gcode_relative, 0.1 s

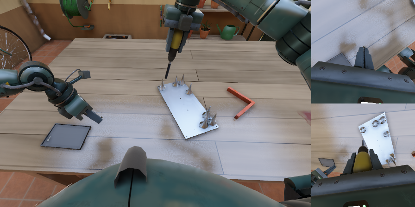R 565 -135 237, 2 16 -99, 0 -99 -16, 35. L 405 156 79, 0 -38 -92, -78 -58 24, 2. Base. Camera 107 -10 471, 66 -8 -75, -13 -99 0

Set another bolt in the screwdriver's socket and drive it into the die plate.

T1 G91 G1 X-18.4 Y12.3 Z3.7 A3.6 B0.0 C0.0 S0.8
T2 G91 G1 X1.5 Y-12.1 Z7.2 A-3.4 B-3.0 C-5.1 S0.0
